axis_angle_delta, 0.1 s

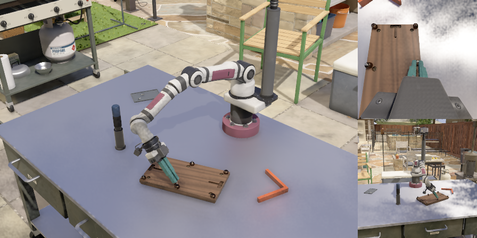R 516 106 64, -16 58 -80, 97 26 0, 6. Camera 1370 1070 1114, -58 -63 -52, -72 69 -3

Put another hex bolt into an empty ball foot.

position: 0.1 0.1 -0.4; rotation: 1.00 -0.08 0.00 2.1; gripper: 0.0
